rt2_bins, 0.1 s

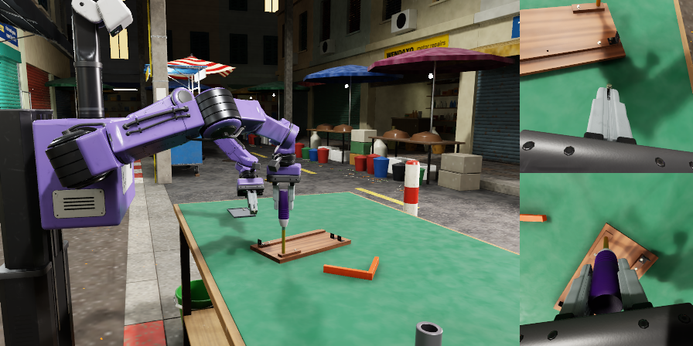R 564 13 931, 1 2 -100, -92 39 0, 31. L 519 261 859, 0 -70 -71, -100 -1 0, 2. Base. Camera 268 -1093 1203, 20 97 -15, 98 -20 0

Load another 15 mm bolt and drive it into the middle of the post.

0 128 128 130 128 128 128 196 128 128 128 128 128 128 255 128 128 128
